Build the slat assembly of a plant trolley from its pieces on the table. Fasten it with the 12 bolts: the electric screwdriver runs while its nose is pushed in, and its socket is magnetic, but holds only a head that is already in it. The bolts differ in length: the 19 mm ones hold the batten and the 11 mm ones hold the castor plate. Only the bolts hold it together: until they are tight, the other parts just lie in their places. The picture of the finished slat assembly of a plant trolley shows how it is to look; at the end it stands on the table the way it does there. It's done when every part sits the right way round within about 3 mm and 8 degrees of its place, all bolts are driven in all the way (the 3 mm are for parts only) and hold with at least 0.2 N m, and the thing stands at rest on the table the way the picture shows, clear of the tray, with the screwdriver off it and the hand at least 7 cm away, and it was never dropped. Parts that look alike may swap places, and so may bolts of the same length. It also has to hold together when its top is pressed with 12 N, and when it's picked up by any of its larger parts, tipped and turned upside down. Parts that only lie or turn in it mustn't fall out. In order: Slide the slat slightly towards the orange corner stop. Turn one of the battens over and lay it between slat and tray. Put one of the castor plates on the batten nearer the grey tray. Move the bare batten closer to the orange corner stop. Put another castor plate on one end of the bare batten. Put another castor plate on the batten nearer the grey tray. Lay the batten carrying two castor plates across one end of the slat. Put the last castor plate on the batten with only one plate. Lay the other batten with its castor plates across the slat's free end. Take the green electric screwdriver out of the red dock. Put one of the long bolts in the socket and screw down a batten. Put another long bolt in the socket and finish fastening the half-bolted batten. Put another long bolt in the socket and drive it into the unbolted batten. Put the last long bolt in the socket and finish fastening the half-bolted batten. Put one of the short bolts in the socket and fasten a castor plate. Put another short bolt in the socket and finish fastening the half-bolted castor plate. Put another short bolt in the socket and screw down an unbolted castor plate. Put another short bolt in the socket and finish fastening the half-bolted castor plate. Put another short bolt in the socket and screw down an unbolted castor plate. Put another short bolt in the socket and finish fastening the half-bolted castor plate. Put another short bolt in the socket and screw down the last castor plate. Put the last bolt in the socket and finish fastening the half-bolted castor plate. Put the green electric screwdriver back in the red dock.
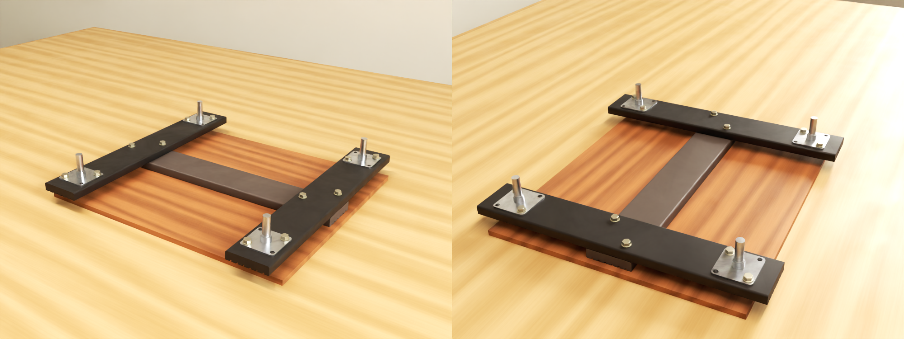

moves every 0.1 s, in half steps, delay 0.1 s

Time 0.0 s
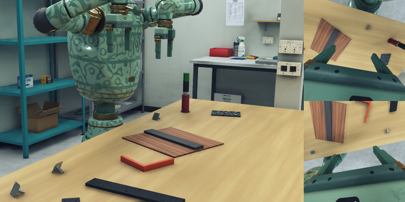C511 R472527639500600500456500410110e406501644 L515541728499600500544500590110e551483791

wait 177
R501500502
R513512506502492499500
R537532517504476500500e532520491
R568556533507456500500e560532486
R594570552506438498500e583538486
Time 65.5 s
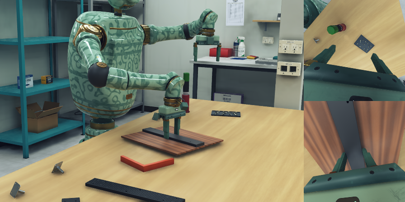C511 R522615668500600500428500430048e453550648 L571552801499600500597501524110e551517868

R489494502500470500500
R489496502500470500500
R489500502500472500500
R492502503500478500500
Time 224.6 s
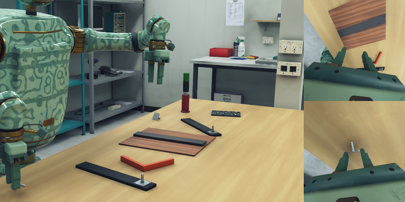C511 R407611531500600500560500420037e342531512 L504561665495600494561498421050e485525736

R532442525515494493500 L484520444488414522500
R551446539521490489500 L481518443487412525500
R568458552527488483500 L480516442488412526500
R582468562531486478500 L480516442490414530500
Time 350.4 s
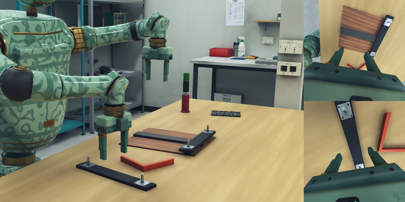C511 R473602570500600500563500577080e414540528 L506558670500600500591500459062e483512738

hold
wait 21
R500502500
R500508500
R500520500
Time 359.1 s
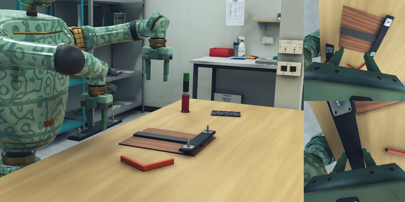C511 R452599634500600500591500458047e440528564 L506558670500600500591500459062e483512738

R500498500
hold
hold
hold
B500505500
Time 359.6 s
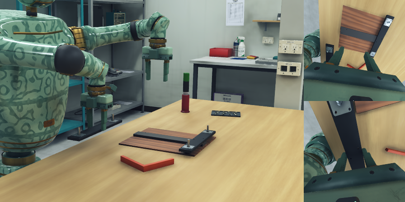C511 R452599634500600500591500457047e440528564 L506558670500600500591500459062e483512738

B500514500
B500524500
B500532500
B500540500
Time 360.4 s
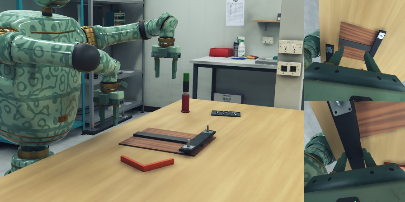C511 R462599655500600500591500458047e451528585 L517558691500600500591500459062e493512759

B500553500
B500550500
B500545500
B500538500
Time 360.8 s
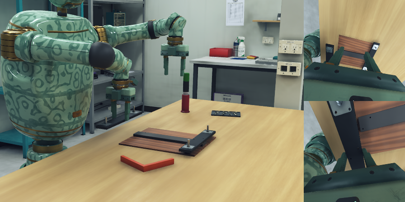C511 R472599675500600500590500457047e460528605 L526558711500600500591500459062e503512779

B500531500
B500522500
B500512500
hold
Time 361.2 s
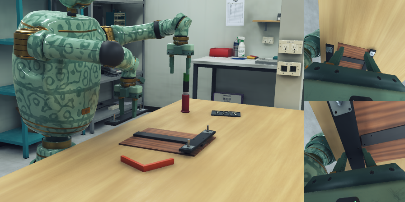C511 R478599687500600500590500457047e466528616 L532558723500600500591500459062e509512791

hold
hold
hold
hold
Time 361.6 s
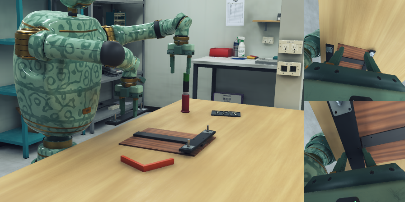C511 R478599687500600500590500457047e467528617 L533558723500600500591500459062e510512792

hold
hold
hold
hold
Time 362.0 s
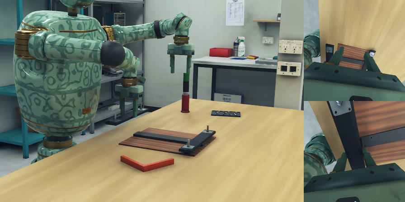C511 R478599687500600500590500457047e467528617 L533558723500600500591500459062e509512792

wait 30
R500500500
R500504500
R500514500
R502522499
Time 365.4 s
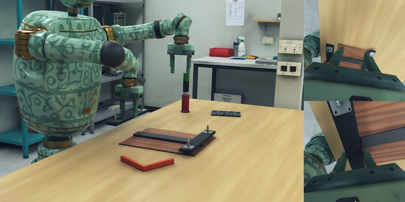C511 R478600687500600500590500457047e467528617 L533558723500600500591500459062e509512791

R503530498
R503536498
R502538499502500499500
R502532499
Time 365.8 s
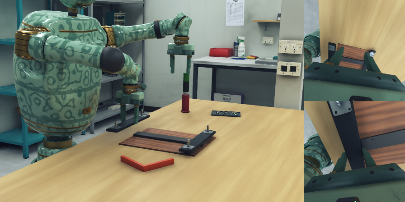C511 R479606687500600500590500457047e466533618 L533558723500600500591500459062e509512791

R502524499
R500516500
R500508500
R500502500
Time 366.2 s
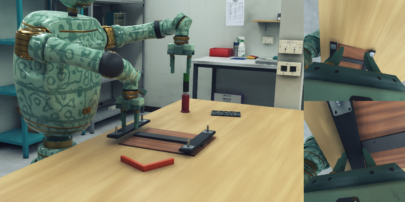C511 R479612687500600501591500458047e465537618 L533558723500600500591500459062e509512791

hold
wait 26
R503498498
R508496495
R518496491500502500500
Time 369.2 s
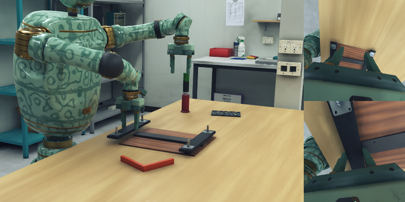C511 R480612687500600501591500458047e465537618 L533558723500600500591500459062e509512791

R526498486
R533498484
R535498485
R534498486
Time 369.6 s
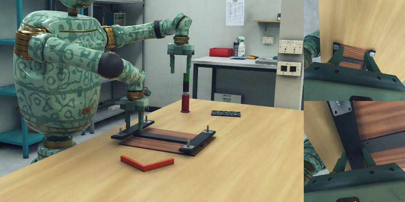C511 R484612684500600501590500457047e465537617 L533558723500600500591500459062e509512791

R528500487
R516502492
R510502496
hold
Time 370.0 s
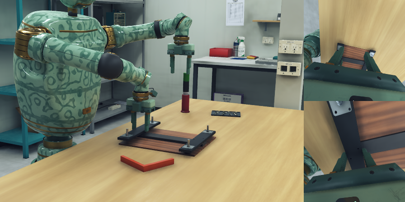C511 R491612681500600501590500457047e465538616 L533558723500600500591500459062e509512791

R500498500
hold
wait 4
R497500499
R497504499
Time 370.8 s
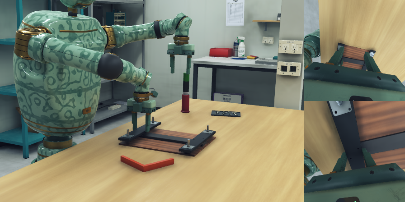C511 R491613681500600501590500457047e465538616 L533558723500600500591500459062e509512791

R497504499
R499504498
R500502500
R500502500
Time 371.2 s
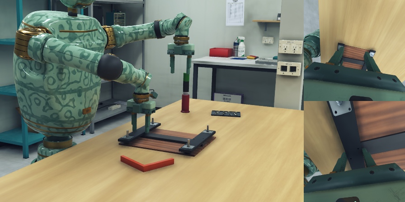C511 R491614681500600501590500457047e464539616 L533558723500600500591500459062e509512791

R498502501
R498504501
R498504501
R500498500
hold
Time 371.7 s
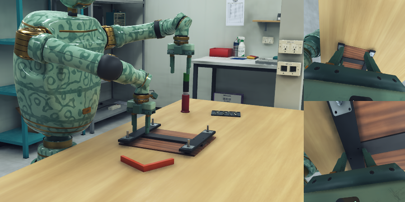C511 R491614681500600500590500457047e464539617 L533558723500600500591500459062e509512791

hold
hold
R498498501
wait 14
R498496501
hold
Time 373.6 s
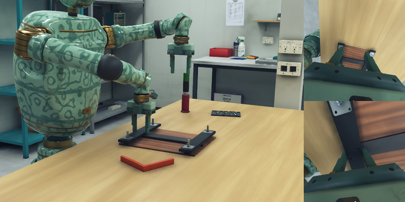C511 R491614681500600501590500457047e464539616 L533558723500600500591500459062e509512791

R498498501500498500500
hold
R500500500
hold
hold
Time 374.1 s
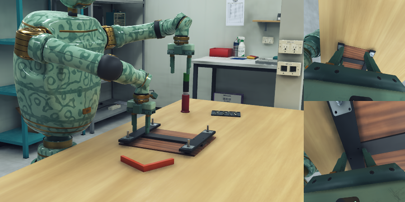C511 R491614681500600500591500458047e464539617 L533558723500600500591500459062e509512791

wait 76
R497500499500500500525
hold
hold
R500500500
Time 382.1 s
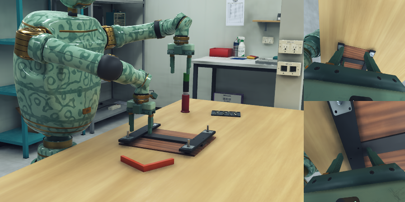C511 R491615681500600500591500458072e464539616 L533558723500600500591500459062e509512791

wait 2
R498498501
R498490501
R498482501
R498466501500502500500
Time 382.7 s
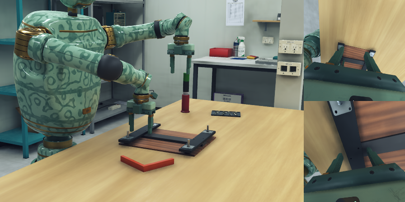C511 R491614681500600501591500458072e465539616 L533558723500600500591500459062e509512791

R498452501
R498434504500508500500
R497420507500514500500
R496410509500522500500
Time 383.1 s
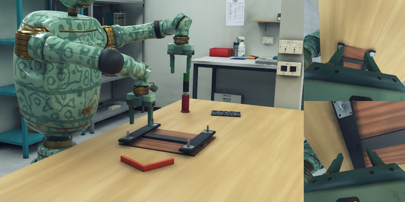C511 R491605682500600501589500455072e466532615 L533558723500600500591500459062e509512791

R497402514500528500488
R496400517498530501500
R495402518498532501500
R495402515499532503500
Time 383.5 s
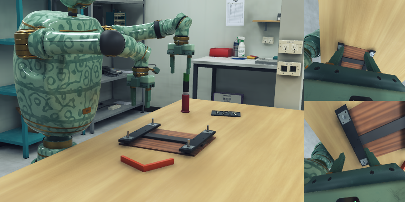C511 R490585684501600500580500440060e466516617 L533558723500600500591500459062e509512791

R493402511501532502500
R495408510500530500500
R497420511498526501500
R499442510498520501500
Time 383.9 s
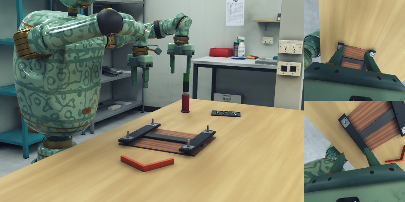C511 R489565687501600500564500423060e464499619 L533558723500600500591500459062e509512791

R499464506500512500500
R498482501500506500500
hold
hold
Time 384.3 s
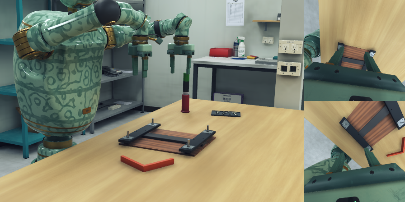C511 R489556688500600500555500417060e462492622 L533558723500600500591500459062e509512791

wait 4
B500501500
B500505500
B500510500
B500515500
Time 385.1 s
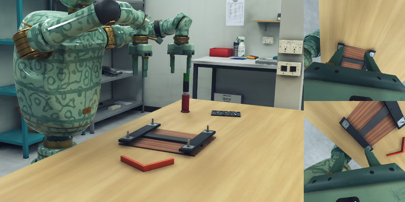C511 R489556688500600500555500417060e462492622 L533558724500600500591500459062e510512792

B500520500
B500526501
B500531501
B500535500
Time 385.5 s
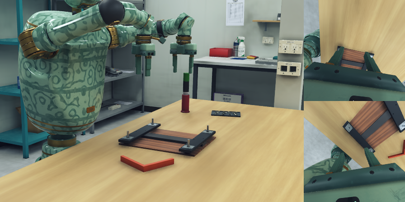C511 R493556696500600500555500417060e466492630 L536558731500600500591500459062e513512799

B500539500
B500544501
B500547501
B500550501
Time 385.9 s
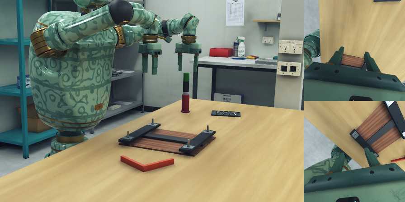C511 R500556710500600500556500417060e473492644 L544558745500600500591500459062e520512814

B500553501
B500555501
B500557501
B500559500
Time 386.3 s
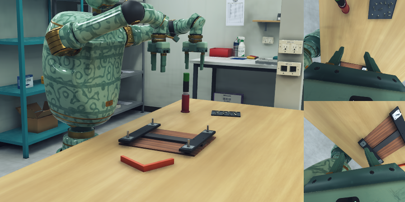C511 R509556727500600499556500417060e483492664 L552558763500600500591500460062e530512834

B500559500
B500559501
B500558501
B500557501
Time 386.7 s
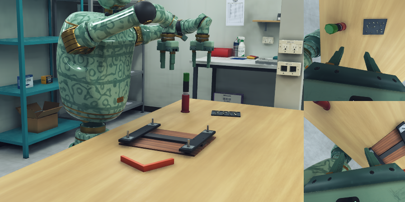C511 R521556752500600499556499417060e494492686 L564558788500600500592500460062e540512856

B500556501
B500555501
B500552501
B500550501
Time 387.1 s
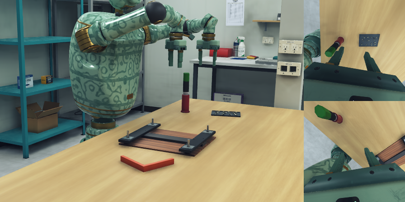C511 R531556774500600499556499417060e504492707 L574558809500600500592500460062e550512877

B500546500
B500542500
B499538501
R497498499 B499534501
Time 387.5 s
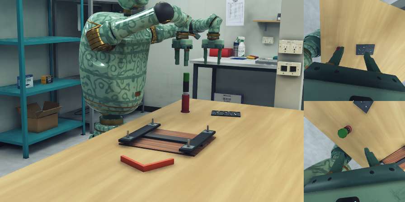C511 R540556791500600499556499417060e513492724 L583558827500600500592500460062e559512895

B500529500
B500524500
B500519500
B500513500
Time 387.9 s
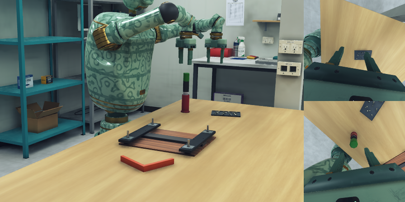C511 R545556803500600499556499417060e518492736 L588558838500600500592500460062e564512906

B500508501
hold
hold
hold
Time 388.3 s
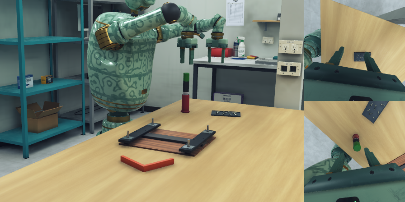C511 R547556807500600499557499417060e520492740 L590558842500600500592500460062e565512910

hold
hold
hold
hold
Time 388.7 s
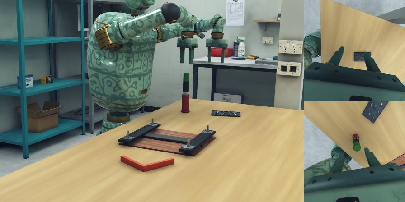C511 R546556806500600499557500417060e520492740 L590558842500600500592500460062e565512910

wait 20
R499508498500494500500
R500520496500486500482
R501540490500478500500
R500556486500472500500
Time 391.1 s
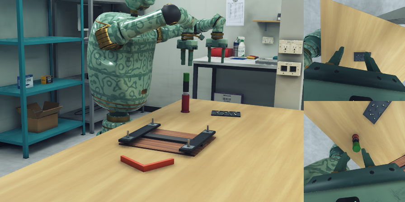C511 R547559806500600499562500421042e521494739 L589558842500600500592500460062e565512910

R499564487500474500500
R497562492500482500500
R496560498
R497560502
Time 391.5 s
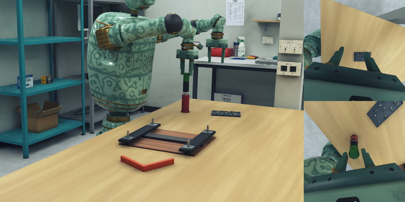C511 R547572804500600500573500432042e523504736 L590558842500600500592500460062e565512910

R498554501
R500548500
R499538498
R497530499
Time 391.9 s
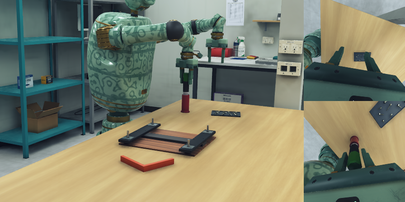C511 R547582804500600499573500432042e525512737 L590558842500600500592500460062e565512910

R498520501
R500510500
R500504500
hold
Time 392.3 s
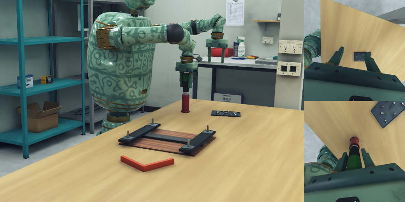C511 R546587804500600499573500432042e525515737 L590558842500600500592500460062e565512910

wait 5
R500502500
R500504500
R500506500
R499506498
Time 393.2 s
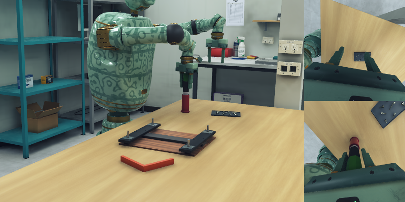C511 R547587804500600499573500432042e525515737 L589558842500600500592500460062e565512910

R497504499
R498504501
hold
R500504500
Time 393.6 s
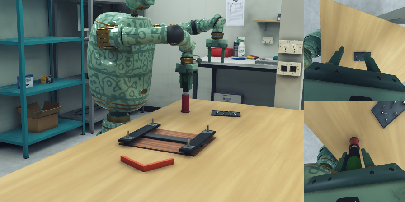C511 R546589804500600500573500432042e525516737 L589558842500600500592500460062e565512910

R500500500
hold
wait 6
R499500498500500500460
R499500498502500499460
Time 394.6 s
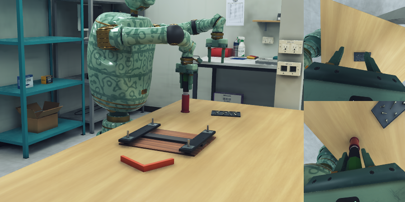C511 R547589804500600500573500432041e525516737 L589558842500600500592500460062e565512910

R500500500502500499471
hold
hold
hold
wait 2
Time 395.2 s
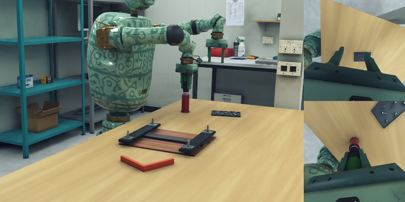C511 R547589804500600500573500432030e525516736 L589558842500600500592500460062e565512910

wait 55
R500498500 L500500500500500500540
R499492498 L503506498500498500540
R499482498 L511516495500498500540
R499462498 L522534491500496500518
R498444501 L531550485500492500500
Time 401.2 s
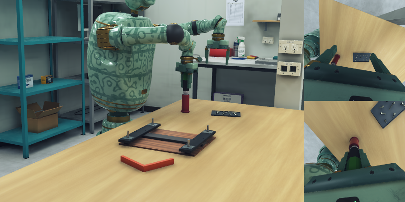C511 R547587803500600500573500432030e525515736 L591561841500600500592500461110e566513909

R499430503 L541564479500490500500
R497422502 L549574476499488498500
R498420501 L552580477499488498500
R499420498 L550580478499488498500
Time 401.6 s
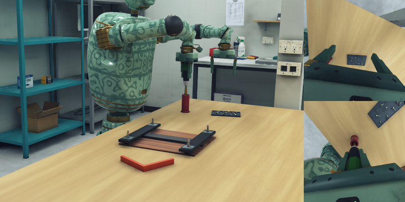C511 R546572804501600500573500432030e524506736 L600575837499600500595501468110e570518904

R505428490498506501500 L552580477499486498500
R511438476498512501500 L553580476499486498500
R522456453500524500500 L550574478499488498500
R532472435500534500500 L544564480499490498500
